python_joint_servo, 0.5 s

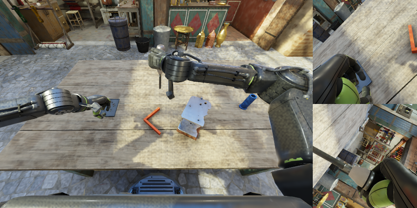R joints 90 28 -85 111 23 -69 -5, 586 -29 320, 89 -35 -30, 34 94 -9, 0, tips 15 42 122, 21 48 124, 4 46 122, -12 47 122, -27 89 109. L joints 102 75 -113 132 56 -54 57, 413 246 139, -1 -4 -100, -98 22 0, 5, tips 18 -33 106, 18 -61 108, 6 -44 74, -10 -40 66, -21 -39 59. Torso joints 379. Base. Head 0 50. Camera 99 2 583, 64 0 -77, 0 -100 0
right.servo_j([1.579, 0.481, -1.488, 1.946, 0.395, -1.213, -0.092])
right.gripper.move(0.000)
right.move_thumb(0.015, 0.042, 0.122)
right.move_index(0.021, 0.048, 0.124)
right.move_middle(0.004, 0.046, 0.122)
right.move_ring(-0.012, 0.047, 0.122)
right.move_little(-0.027, 0.089, 0.109)
left.servo_j([1.777, 1.303, -1.968, 2.298, 0.971, -0.937, 0.995])
left.gripper.move(0.005)
left.move_thumb(0.018, -0.033, 0.106)
left.move_index(0.018, -0.061, 0.108)
left.move_middle(0.006, -0.044, 0.074)
left.move_ring(-0.010, -0.040, 0.066)
left.move_little(-0.021, -0.039, 0.059)
torso.move(0.379)
base.move(0.000, 0.000, 0.000)
head.move(0.001, 0.872)

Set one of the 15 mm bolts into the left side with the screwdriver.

right.servo_j([1.581, 0.481, -1.485, 1.945, 0.402, -1.215, -0.093])
right.move_thumb(0.022, 0.064, 0.112)
right.move_index(0.018, 0.023, 0.110)
right.move_middle(0.005, 0.045, 0.121)
left.servo_j([1.739, 1.285, -2.000, 2.191, 1.237, -0.689, 0.451])
left.move_index(0.019, -0.061, 0.108)
left.move_middle(0.006, -0.044, 0.075)
